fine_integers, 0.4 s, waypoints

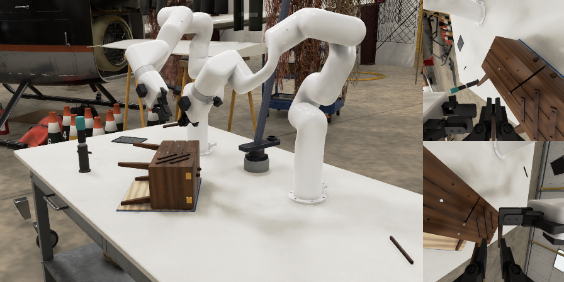R 405 -12 288, 0 71 -71, 0 71 71, 20. L 366 57 269, 0 -70 -71, 0 71 -70, 5. Camera 1191 1366 635, -56 -78 -27, -81 58 -2
40451,-1249,28752,-13,-29022,-11985,2045,36648,5655,26916,56,29023,-11954,497

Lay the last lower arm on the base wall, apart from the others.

40458,-1266,28750,-19,-29020,-11990,2046,36717,4181,26604,-42,29015,-11974,0
